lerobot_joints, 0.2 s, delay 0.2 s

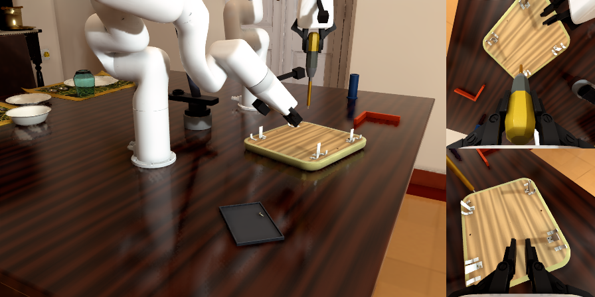R joints 93 -38 -71 171 25 -15 -64, 390 -126 123, 37 60 -71, 81 -58 -7, 14. L joints 27 -11 13 116 2 74 -19, 381 46 302, 2 -1 -100, -85 -53 -1, 31. Camera 766 -1200 454, -45 82 -35, 88 48 0
{"right_j1.pos": 93.1, "right_j2.pos": -37.8, "right_j3.pos": -70.9, "right_j4.pos": 171.0, "right_j5.pos": 24.5, "right_j6.pos": -15.3, "right_j7.pos": -63.9, "right_grip.pos": 16, "left_j1.pos": 27.4, "left_j2.pos": -10.7, "left_j3.pos": 13.0, "left_j4.pos": 116.1, "left_j5.pos": 2.0, "left_j6.pos": 73.5, "left_j7.pos": -18.6, "left_grip.pos": 35}

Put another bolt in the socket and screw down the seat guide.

{"right_j1.pos": 120.4, "right_j2.pos": -18.9, "right_j3.pos": -81.8, "right_j4.pos": 168.7, "right_j5.pos": 29.5, "right_j6.pos": -24.4, "right_j7.pos": -43.0, "right_grip.pos": 16, "left_j1.pos": 26.7, "left_j2.pos": -23.4, "left_j3.pos": 10.3, "left_j4.pos": 132.7, "left_j5.pos": 3.6, "left_j6.pos": 70.2, "left_j7.pos": -23.1, "left_grip.pos": 0}
